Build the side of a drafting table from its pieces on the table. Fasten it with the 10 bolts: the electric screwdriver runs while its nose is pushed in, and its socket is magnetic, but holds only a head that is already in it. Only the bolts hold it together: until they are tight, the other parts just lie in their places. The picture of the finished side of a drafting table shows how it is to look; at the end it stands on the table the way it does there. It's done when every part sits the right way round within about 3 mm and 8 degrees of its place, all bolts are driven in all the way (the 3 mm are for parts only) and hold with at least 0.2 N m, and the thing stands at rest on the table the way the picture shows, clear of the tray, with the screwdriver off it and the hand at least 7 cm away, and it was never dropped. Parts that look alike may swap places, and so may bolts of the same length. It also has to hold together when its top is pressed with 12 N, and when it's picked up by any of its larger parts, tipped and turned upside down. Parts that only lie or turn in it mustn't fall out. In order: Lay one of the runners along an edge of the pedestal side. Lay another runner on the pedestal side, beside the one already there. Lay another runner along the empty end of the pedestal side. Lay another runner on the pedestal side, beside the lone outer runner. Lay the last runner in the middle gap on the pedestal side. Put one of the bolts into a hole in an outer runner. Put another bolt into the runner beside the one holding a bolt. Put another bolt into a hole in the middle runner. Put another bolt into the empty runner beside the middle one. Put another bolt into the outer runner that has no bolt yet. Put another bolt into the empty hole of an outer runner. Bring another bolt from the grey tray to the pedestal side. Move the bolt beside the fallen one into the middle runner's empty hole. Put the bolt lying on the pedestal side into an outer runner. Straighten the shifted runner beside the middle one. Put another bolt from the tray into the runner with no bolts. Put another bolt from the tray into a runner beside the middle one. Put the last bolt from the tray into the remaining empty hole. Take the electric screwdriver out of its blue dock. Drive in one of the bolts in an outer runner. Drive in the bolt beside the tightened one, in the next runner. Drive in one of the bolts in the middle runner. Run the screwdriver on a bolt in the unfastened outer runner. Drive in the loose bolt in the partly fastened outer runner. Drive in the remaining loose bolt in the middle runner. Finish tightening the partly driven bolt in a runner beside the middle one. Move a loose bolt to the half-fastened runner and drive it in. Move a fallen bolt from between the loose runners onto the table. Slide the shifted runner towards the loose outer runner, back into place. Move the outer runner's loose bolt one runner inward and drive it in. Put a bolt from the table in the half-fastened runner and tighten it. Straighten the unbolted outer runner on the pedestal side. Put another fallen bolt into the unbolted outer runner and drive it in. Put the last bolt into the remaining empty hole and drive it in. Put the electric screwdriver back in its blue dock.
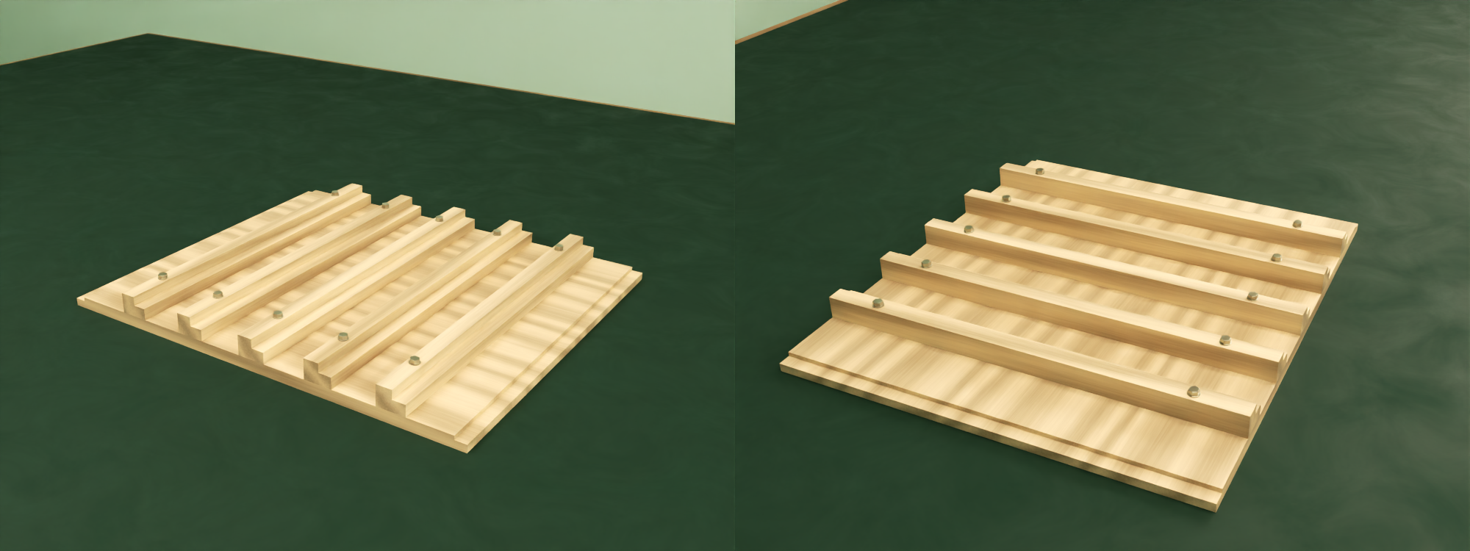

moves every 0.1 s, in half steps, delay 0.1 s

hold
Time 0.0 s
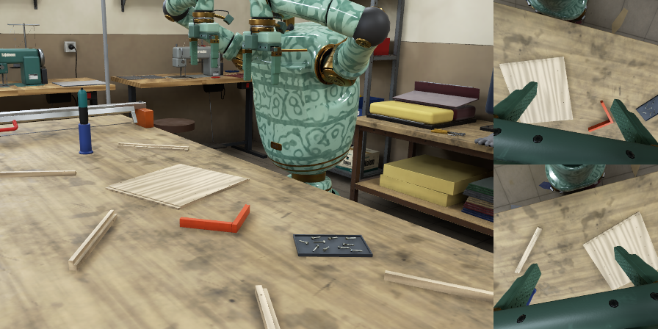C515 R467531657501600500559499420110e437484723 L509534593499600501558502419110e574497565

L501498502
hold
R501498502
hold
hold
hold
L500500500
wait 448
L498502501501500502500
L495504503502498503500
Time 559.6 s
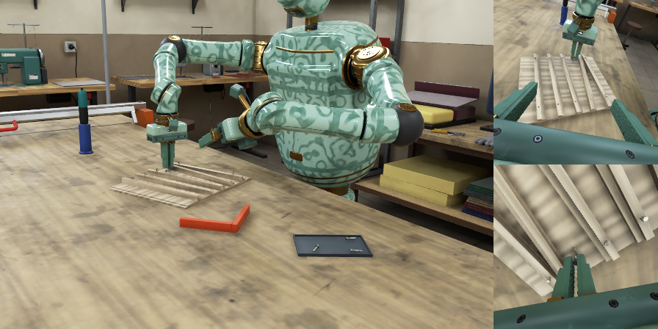C515 R442603616500600500422500437007e440519684 L487569560446545571581502559110e587549525

R500498500500420500500
R500498500500422500500
R500498500498422501500
R500498500498422501500
R500498500501422502500
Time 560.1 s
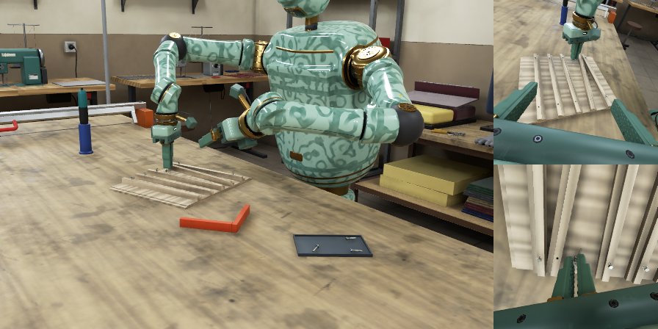C515 R443603616500600499484499401007e440517683 L486569560446545571581502559110e587549525

R501498502501420502500
R500498500500426500500
R500500500500436500500
R500500500500450500500
R500500500500464500500
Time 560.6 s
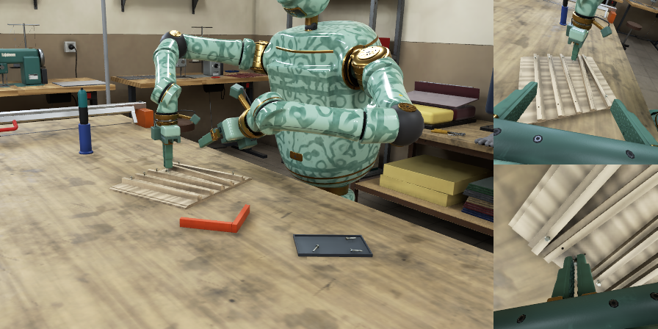C515 R444603616501600499547499412007e440515682 L487569560446545571581502559110e587549525

R498500501500478500500
hold
hold
R500500500
hold
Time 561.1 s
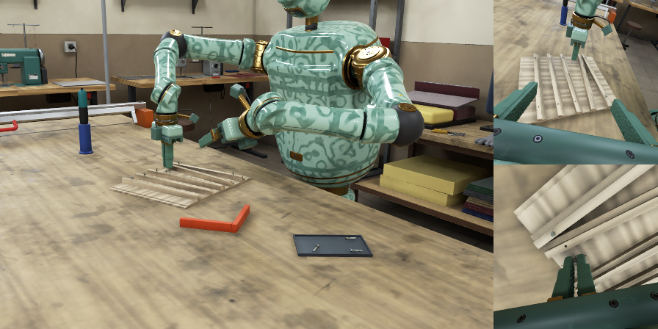C515 R444603616501600500559499419007e440515682 L487569560446545571581502559110e587549525

hold
R500498500
hold
hold
R500496500
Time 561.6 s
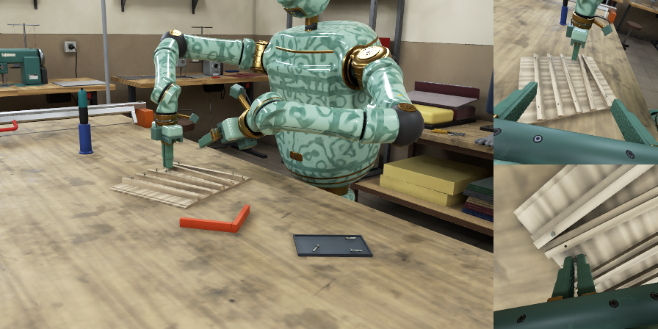C515 R444603616501600500559499419007e440515682 L486569560446545571581502559110e587549525

hold
hold
hold
hold
hold
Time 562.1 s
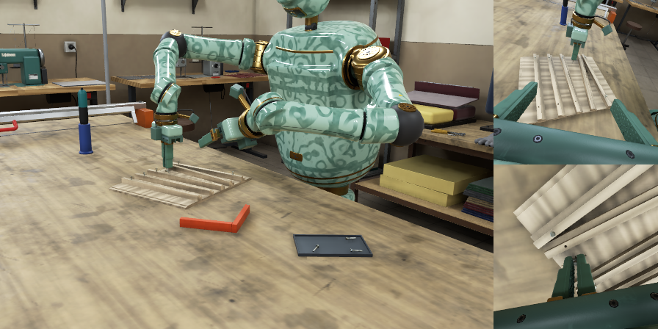C515 R444603616501600500559499419007e440514682 L486569560446545571581502559110e587549525

hold
hold
hold
hold
hold
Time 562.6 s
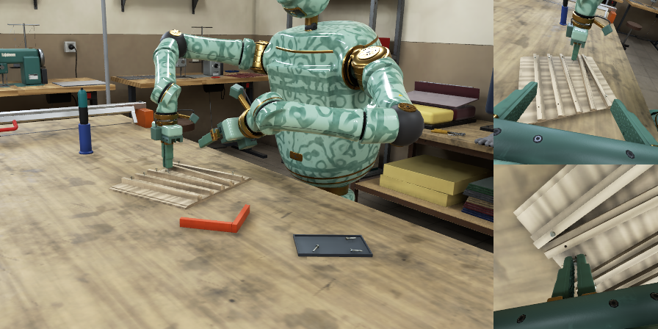C515 R444603616501600500558499419007e440514682 L486569560446545571581502559110e587549525

hold
hold
hold
hold
hold
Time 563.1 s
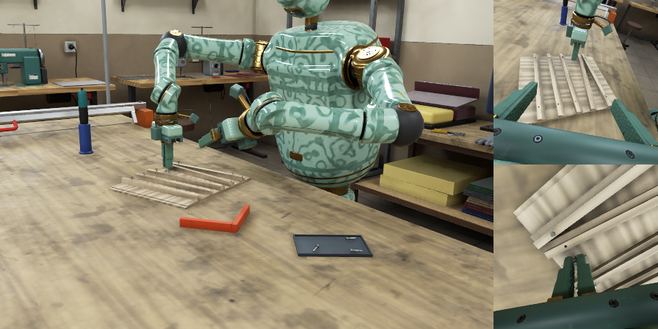C515 R444603616501600500559499419007e440514682 L486569560446545571581502559110e587549525

hold
hold
hold
hold
hold
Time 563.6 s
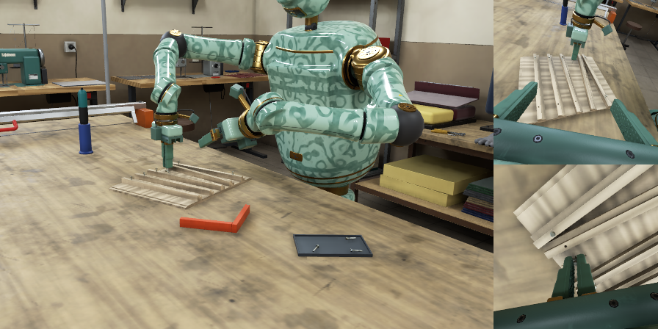C515 R444603616501600500559499419007e440514682 L486569560446545571581502559110e587549525

hold
hold
hold
hold
hold
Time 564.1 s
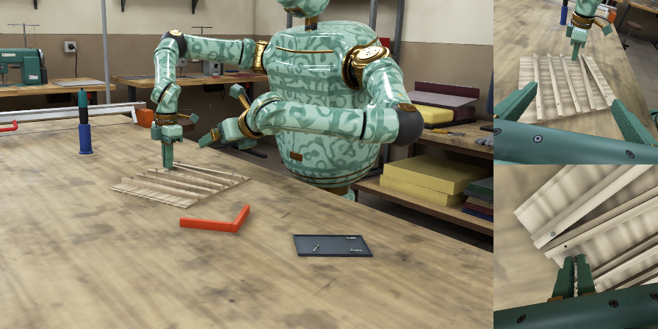C515 R444603616501600500559499419007e440514682 L486569560446545571581502559110e587549525

hold
hold
hold
hold
hold
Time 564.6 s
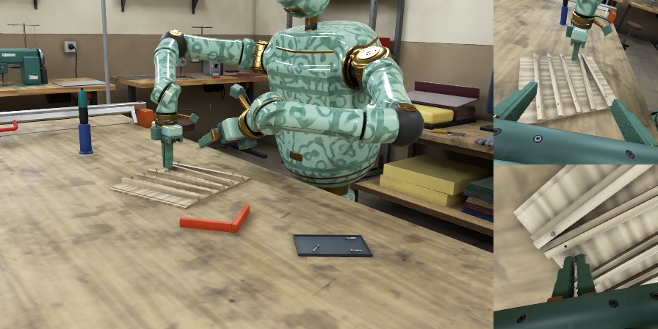C515 R444603616501600500559499419007e440514682 L486569560446545571581502559110e587549525

hold
hold
hold
hold
hold
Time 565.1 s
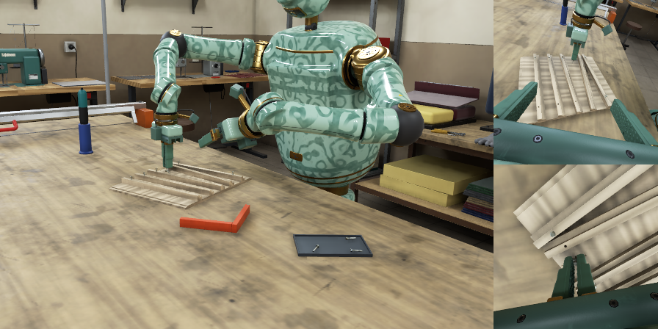C515 R444603616501600500559499419007e440514682 L486569560446545571581502559110e587549525

hold
hold
hold
hold
hold
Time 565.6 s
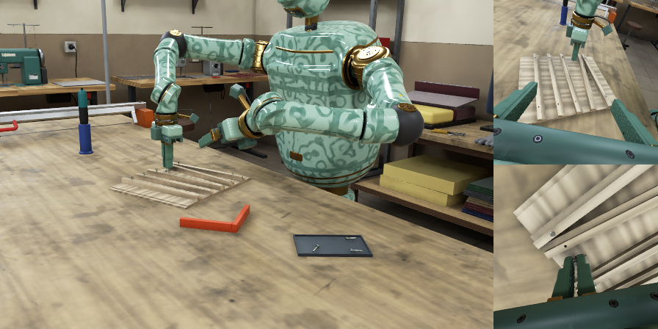C515 R444603616501600500559499419007e440514682 L486569560446545571581502559110e587549525

hold
hold
hold
hold
hold
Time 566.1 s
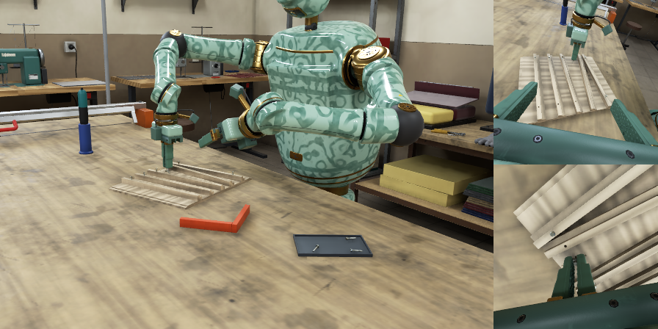C515 R444603616501600500559499419007e440514682 L486569560446545571581502559110e587549525

hold
hold
R501498502
hold
hold
